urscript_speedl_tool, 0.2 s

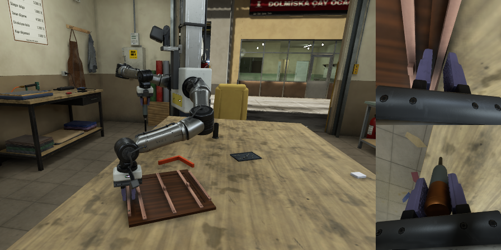R -270 212 1369, -7 98 19, 94 0 35, 30. L -205 446 695, 0 100 0, -96 0 -29, 21. Base. Camera 1235, 1 25 97, 100 -2 0

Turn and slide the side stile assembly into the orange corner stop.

speedl(in_tool([0.000, 0.000, 0.000, 0.00, 0.00, 0.00]), a=5) # right
rq_move(255) # right
speedl(in_tool([-0.001, 0.000, 0.016, 0.00, 0.00, 0.00]), a=5) # left
rq_move(172) # left
set_base([0.000, 0.000, 0.00])
